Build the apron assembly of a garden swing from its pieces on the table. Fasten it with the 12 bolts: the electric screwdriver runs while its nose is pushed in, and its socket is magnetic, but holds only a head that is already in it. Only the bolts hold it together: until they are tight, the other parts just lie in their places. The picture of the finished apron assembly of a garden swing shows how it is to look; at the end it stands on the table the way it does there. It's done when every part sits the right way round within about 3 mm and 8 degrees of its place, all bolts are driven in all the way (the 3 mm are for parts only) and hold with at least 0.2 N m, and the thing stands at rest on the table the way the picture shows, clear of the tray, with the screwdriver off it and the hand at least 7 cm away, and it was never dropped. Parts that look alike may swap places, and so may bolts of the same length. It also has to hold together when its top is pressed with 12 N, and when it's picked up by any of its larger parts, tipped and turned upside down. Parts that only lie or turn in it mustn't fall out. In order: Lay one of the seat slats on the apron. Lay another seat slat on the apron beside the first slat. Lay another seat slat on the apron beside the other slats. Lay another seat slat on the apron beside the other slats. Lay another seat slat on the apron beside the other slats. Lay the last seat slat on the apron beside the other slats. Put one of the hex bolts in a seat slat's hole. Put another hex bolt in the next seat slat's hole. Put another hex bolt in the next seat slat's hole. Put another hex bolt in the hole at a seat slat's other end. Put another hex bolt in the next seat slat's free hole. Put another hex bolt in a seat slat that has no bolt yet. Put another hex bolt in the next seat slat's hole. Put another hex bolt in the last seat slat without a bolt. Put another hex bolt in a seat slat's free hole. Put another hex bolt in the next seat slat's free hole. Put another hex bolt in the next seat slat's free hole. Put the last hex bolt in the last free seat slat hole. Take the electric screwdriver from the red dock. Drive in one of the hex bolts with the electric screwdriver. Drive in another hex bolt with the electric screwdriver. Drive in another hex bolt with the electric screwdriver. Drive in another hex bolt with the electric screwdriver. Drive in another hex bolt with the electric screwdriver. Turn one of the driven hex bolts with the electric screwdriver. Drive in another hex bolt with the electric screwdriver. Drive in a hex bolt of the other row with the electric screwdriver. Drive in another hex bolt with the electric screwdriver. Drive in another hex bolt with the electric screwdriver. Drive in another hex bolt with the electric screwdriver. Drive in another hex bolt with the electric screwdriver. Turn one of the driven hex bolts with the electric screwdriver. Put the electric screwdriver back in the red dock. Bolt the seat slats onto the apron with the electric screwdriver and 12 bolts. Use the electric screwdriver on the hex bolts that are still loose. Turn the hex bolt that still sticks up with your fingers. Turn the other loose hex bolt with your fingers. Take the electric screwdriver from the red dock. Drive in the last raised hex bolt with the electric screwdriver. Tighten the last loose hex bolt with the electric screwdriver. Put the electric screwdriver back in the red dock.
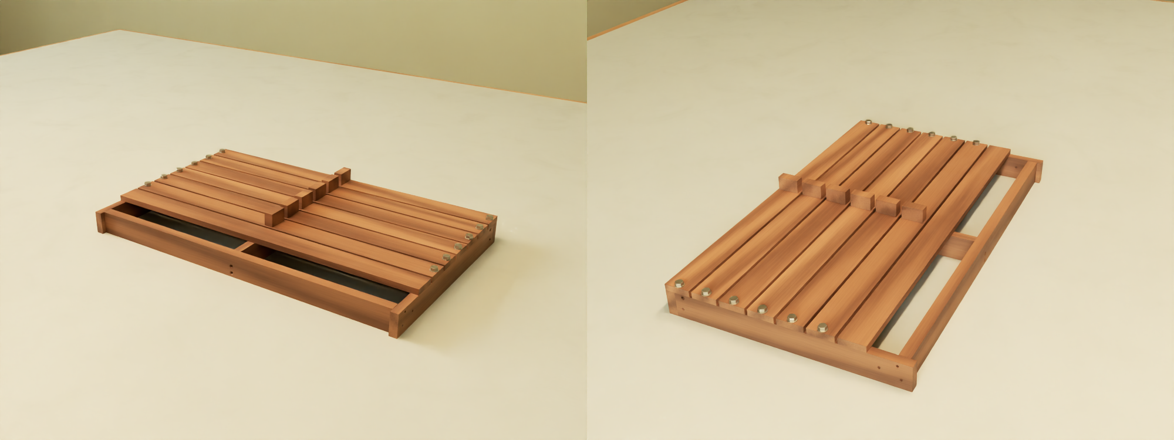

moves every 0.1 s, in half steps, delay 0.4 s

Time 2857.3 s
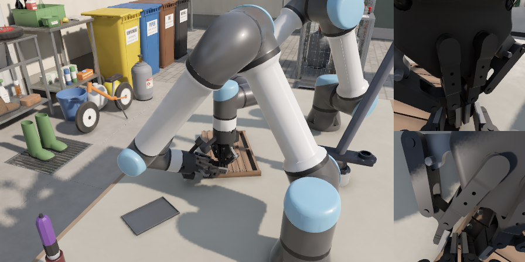C528 R521663488500600500438500579003 L520662488590534526528500404034

hold
hold
hold
hold
hold
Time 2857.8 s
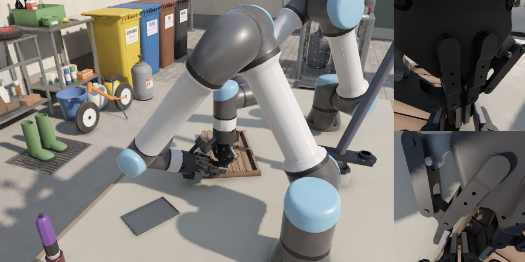C528 R521663488500600500438500579003 L520662488590534526528500404034

hold
hold
hold
hold
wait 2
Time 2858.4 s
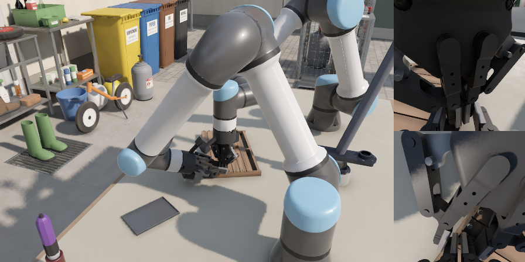C528 R521663488500600500438500579003 L520662488590534526528500404034

hold
hold
hold
hold
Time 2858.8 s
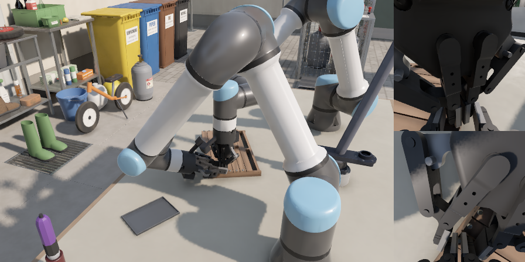C528 R521663488500600500438500579003 L520662488590534526528500404034

hold
hold
hold
hold
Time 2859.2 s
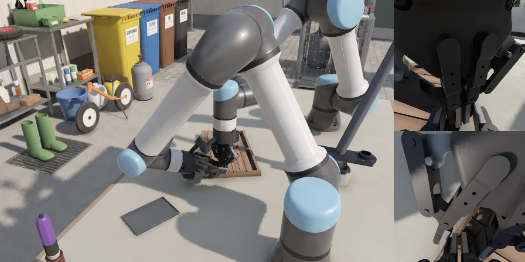C528 R521663488500600500438500579003 L520662488590534526528500404034

hold
hold
hold
hold
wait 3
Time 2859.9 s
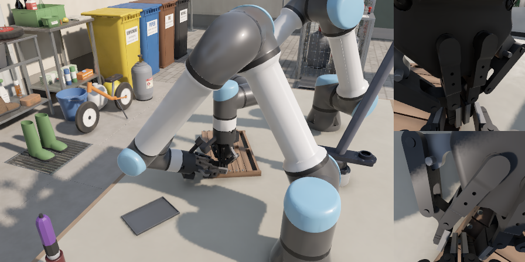C528 R521663488500600500438500579003 L520662488590534526528500404034

hold
hold
hold
hold
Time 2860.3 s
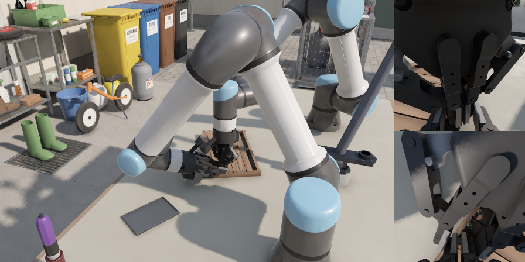C528 R521663488500600500438500579003 L520662488590534526528500404034

hold
hold
L504500503500500500500
L504500503500494500500
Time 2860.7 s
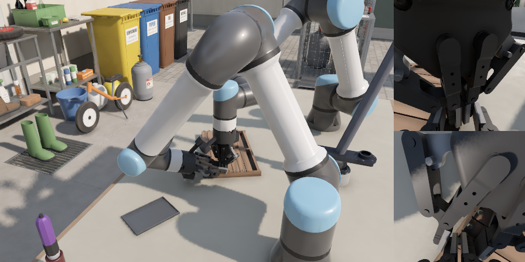C528 R521663488500600500438500579003 L520662488590534526528500404034

L504500503500488500500
L504500503500484500500
L504500503501482502500
L501500502501482502500
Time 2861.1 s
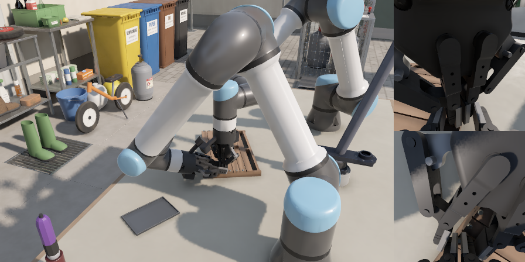C528 R521663488500600500437500578003 L520662488590534527529500404034

L501500502500482500500
L501498502500482500500
L501498502500482500500
L501498502500482500500
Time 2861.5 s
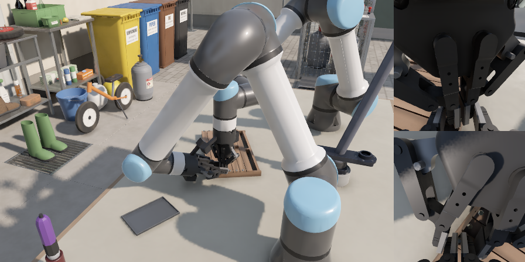C528 R521663488500600500437500577004 L520662488586534538541500409033

L500500500500486500500
hold
hold
hold
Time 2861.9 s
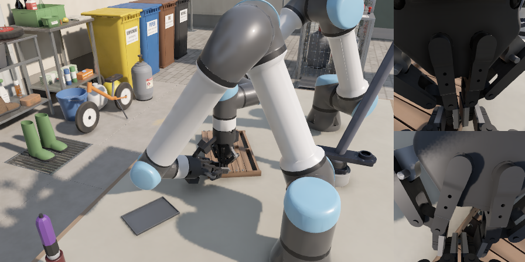C528 R521663488500600500437501577003 L520662488580535549552500415031

hold
hold
hold
hold
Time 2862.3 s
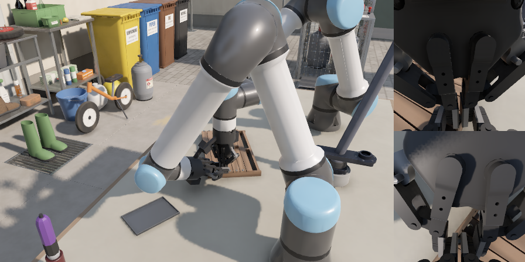C528 R521663488500600500437500577003 L520662488579534551554500416030

hold
hold
hold
hold
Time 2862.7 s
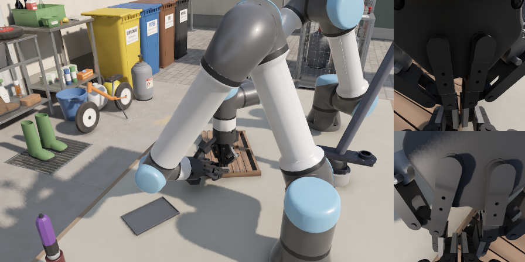C528 R521663488500600500437500577003 L520662488579534551554500416030

hold
hold
hold
hold
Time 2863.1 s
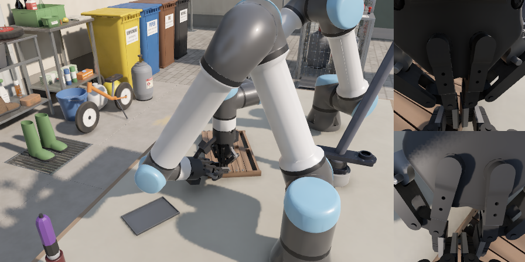C528 R521663488500600500437501578003 L520662488579534551555500416030

hold
R504546503502496499500
R504546503502490499500
R504546503502488499500
R504546503502484499500
R504546503502484499500
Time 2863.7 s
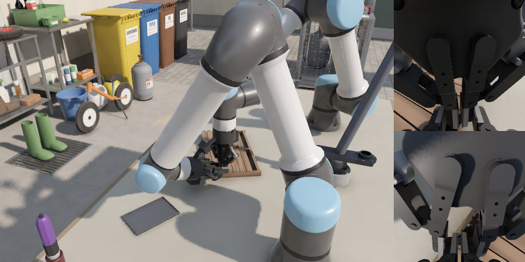C528 R521663488500600500437500577003 L520662488579534551555500416030

R504546503502484499500
hold
hold
hold
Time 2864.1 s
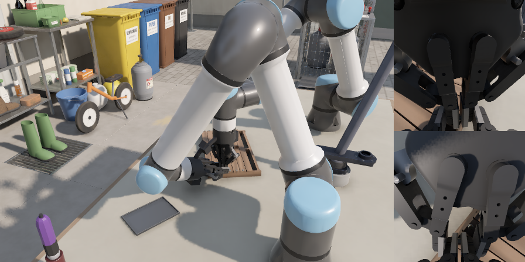C528 R521663488501600500432500574003 L520662488578534553556500417031

hold
hold
hold
hold
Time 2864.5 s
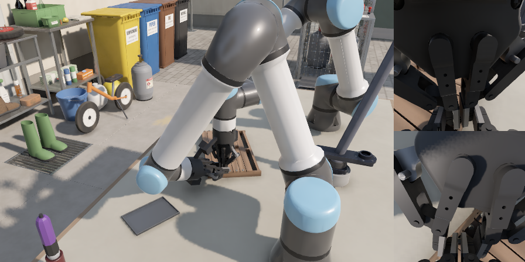C528 R521663488501600500430501571003 L520662488578534553556500417031

hold
hold
hold
hold
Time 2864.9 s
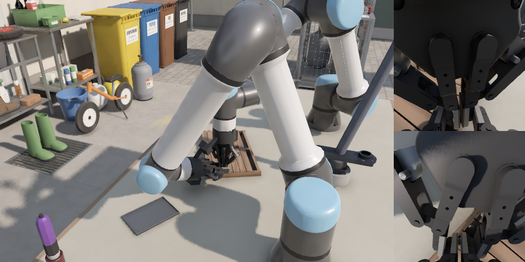C528 R521663488500600500430500571003 L520662488578534553556500417031

hold
hold
hold
hold
hold
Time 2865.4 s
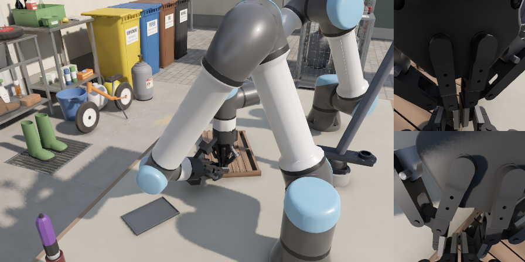C528 R521663488501600500429500571003 L520662488578534553556500417031

R505544504502494499500
R505544504502490499500
R505546504502486499500
R505546504502484499500
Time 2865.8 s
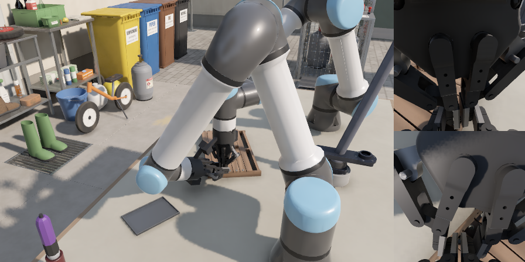C528 R521663488500600500429500571003 L520662488578534553556500417031

R505546504502484499500
R505546504502482499500
R505546504502482499500
hold
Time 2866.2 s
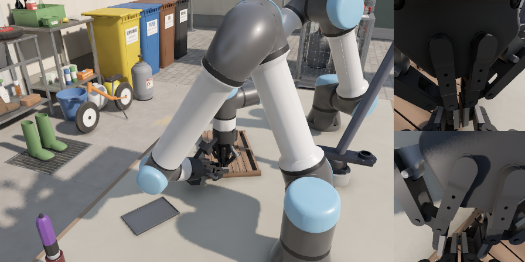C528 R521663488500600500427501568003 L520662488578534553556500417032

R506546503
hold
hold
hold
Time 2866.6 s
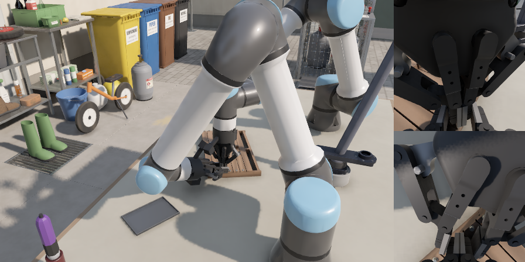C528 R521662488500600499422500562000 L520662488578534552556500417028

hold
hold
hold
hold
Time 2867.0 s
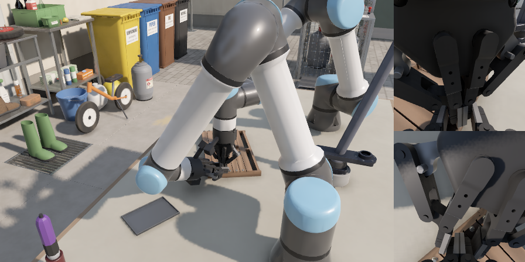C528 R521662488500600500421500562000 L520662488578534553556500417028

hold
hold
hold
hold
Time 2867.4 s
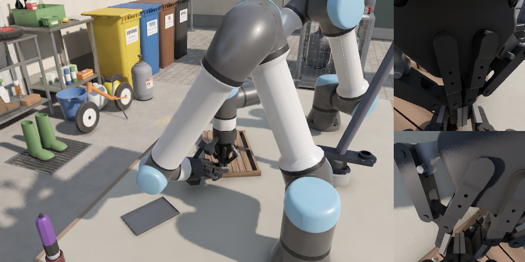C528 R521662488500600500421500562000 L520662488578534553556500417028

hold
hold
hold
hold
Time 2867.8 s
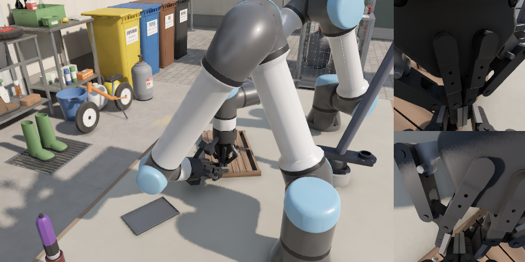C528 R521662488500600500421500562000 L520662488578534553556500417028

hold
hold
hold
hold
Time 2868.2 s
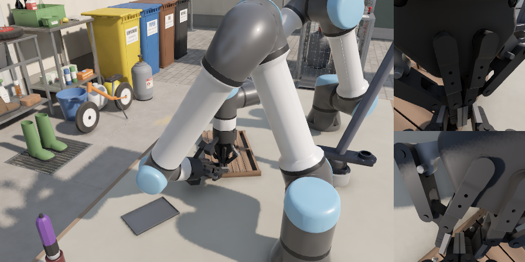C528 R521662488500600500421500562000 L520662488578534553556500417028

hold
hold
hold
hold
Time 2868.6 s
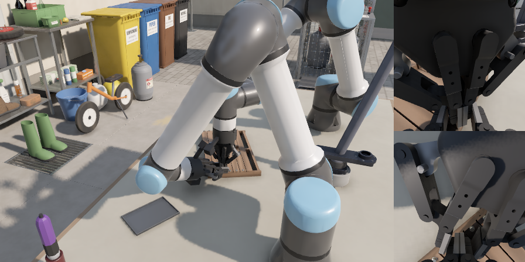C528 R521662488500600500421500562000 L520662488578534553556500417028

hold
hold
hold
hold
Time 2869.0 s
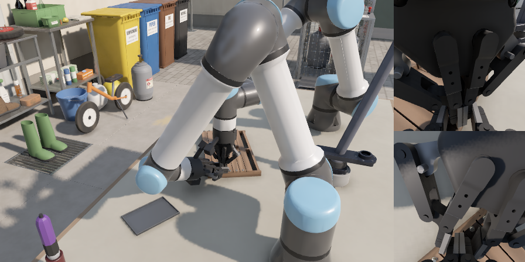C528 R521662488500600500421500562000 L520662488578534553556500417028

hold
hold
hold
hold
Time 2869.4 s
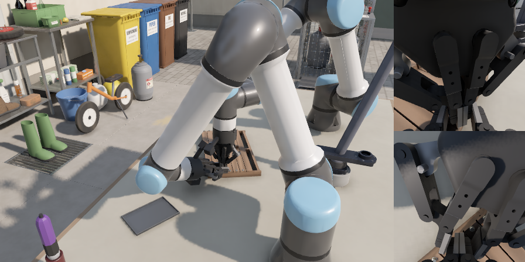C528 R521662488500600500421500562000 L520662488578534553556500417028

hold
hold
hold
hold
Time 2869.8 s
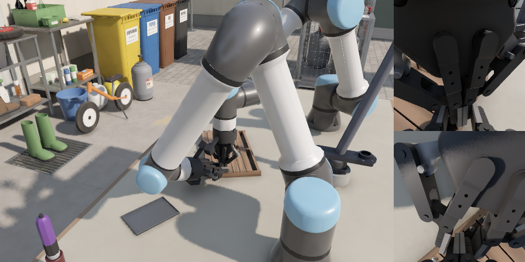C528 R521662488500600500421500562000 L520662488578534553556500417028

hold
hold
hold
hold
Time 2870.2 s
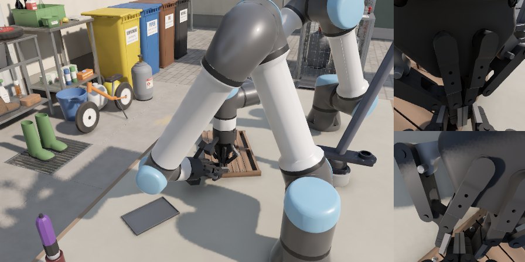C528 R521662488500600500421500562000 L520662488578534553556500417028

hold
hold
hold
hold
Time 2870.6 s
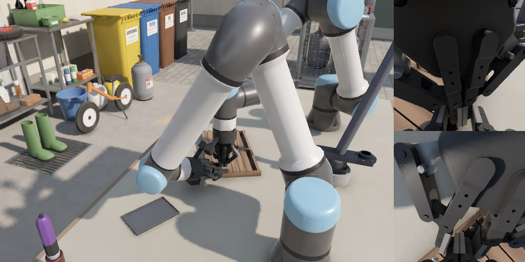C528 R521662488500600500421500562000 L520662488578534553556500417028

hold
hold
hold
hold
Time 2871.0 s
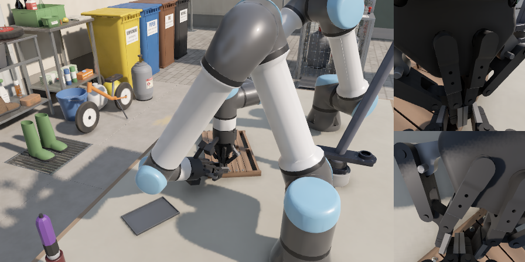C528 R521662488500600500421500562000 L520662488578534553556500417028

hold
hold
hold
hold
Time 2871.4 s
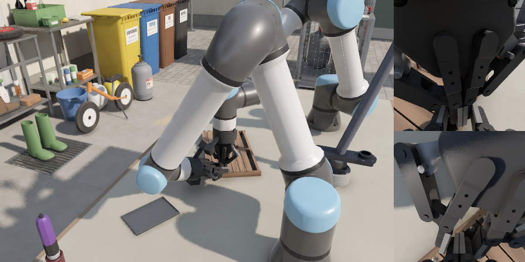C528 R521662488500600500421500562000 L520662488578534553556500417028

hold
hold
hold
hold
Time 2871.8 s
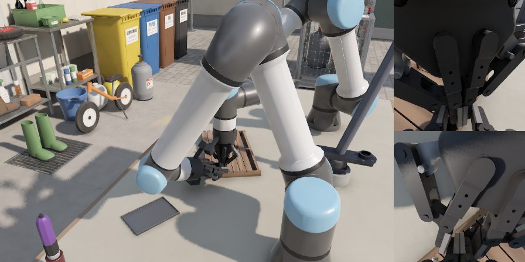C528 R521662488500600500421500562000 L520662488578534553556500417028

hold
hold
L501500502500502500526
hold
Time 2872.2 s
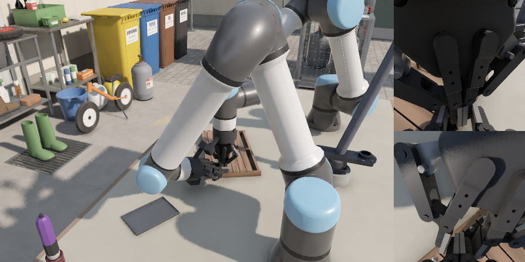C528 R521662488500600500421500562000 L520662488578534553556500417028

hold
hold
L501498502500502500500
L501498502
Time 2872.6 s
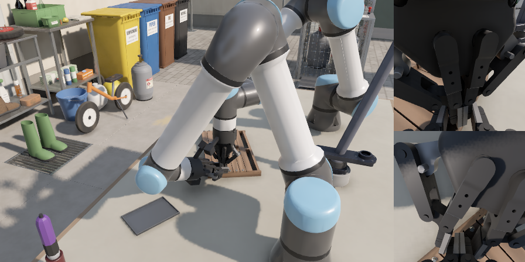C528 R521662488499600500421499561000 L520662487578534552556500417048

hold
hold
hold
hold
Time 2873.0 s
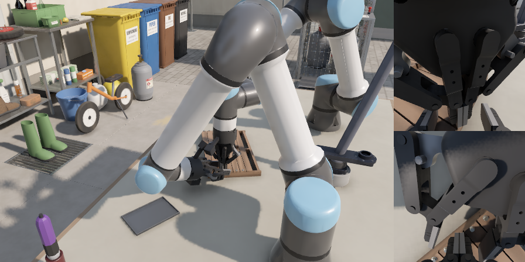C528 R521662488499600500420499561000 L520662488578534552555500417054

hold
hold
hold
hold
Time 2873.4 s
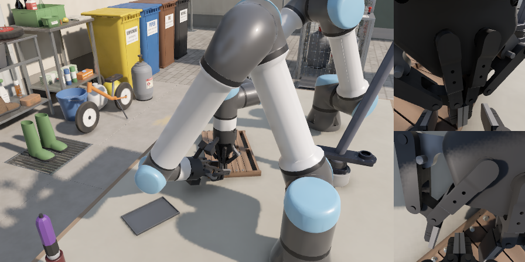C528 R521662488499600500420499561000 L520662488578534552555500417054

hold
R506540503
R506532503
R506522503
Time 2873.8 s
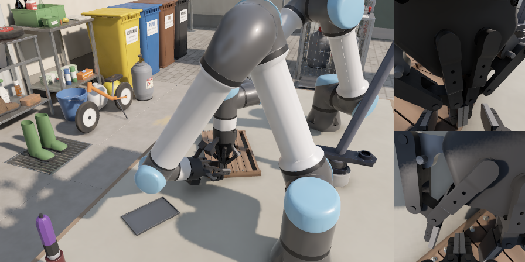C528 R521662488499600500420499560000 L520662488578534552555500417054

R506514503
R506508503
R505506502
R504504503
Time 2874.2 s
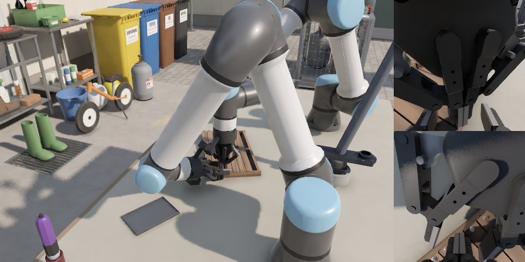C528 R521662488499600500420499561000 L520662488578534552555500417054

hold
R499500498500500500500 L500500500
R499500498
hold
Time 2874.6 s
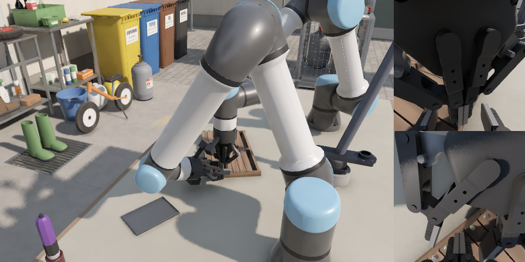C528 R521662488500600500420500560000 L520662488579534552555500416054

hold
hold
hold
hold
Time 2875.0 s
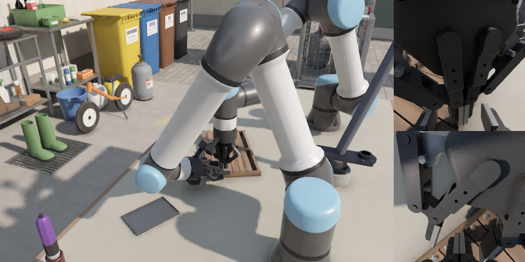C528 R521662488500600500420500560000 L520662488578534552555500416054

hold
hold
R500498500500508500500
R500494500500518500500
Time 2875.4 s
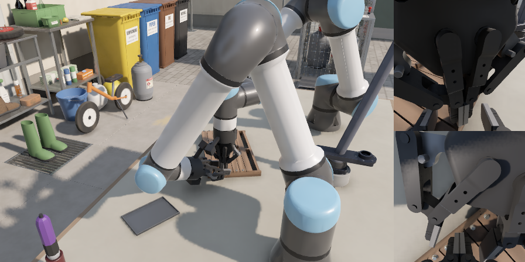C528 R521662488500600500420500560000 L520662488578534552555500416054

R500494500500524500500
R500496500500524500514
R500500500500522500510
R500500500500522500500
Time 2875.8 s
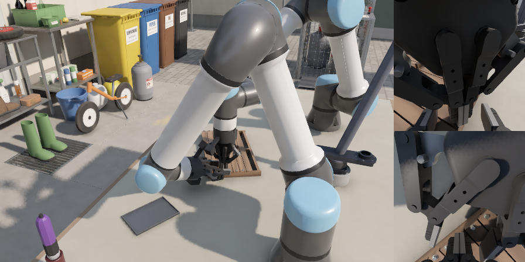C528 R521662488500600500423500564000 L520662488578534552555500416054

R500500500500514500500
hold
hold
hold
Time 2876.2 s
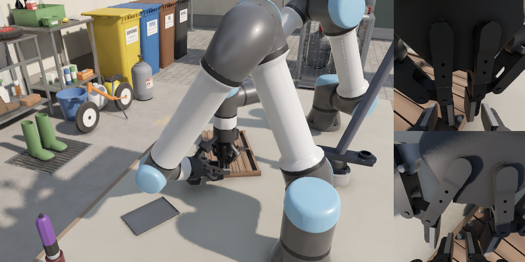C528 R521661488500600500435500576010 L520662488578534552555500416054

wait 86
R500500500500502500500
R500500500500510500500
R500502500500516500500
R500504500
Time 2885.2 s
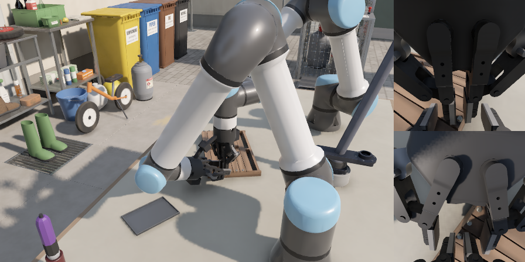C528 R521661488500600500438500579010 L520662488578534552555500416054

R500506500500504500500
R500506500
R500506500
hold
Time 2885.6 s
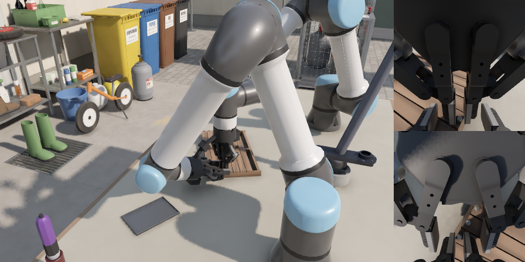C528 R521662488500600501444500583010 L520662488578534552555500416054

hold
hold
hold
hold
